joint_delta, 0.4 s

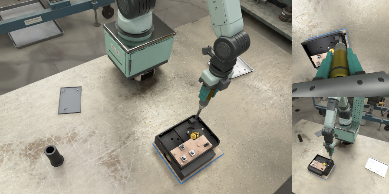R joints -3 27 1 115 0 38 10, 427 0 233, 0 0 -100, 10 99 0, 33. Camera 662 -489 829, -46 40 -80, 57 82 8

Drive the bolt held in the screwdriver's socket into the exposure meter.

R499501499500500499501490
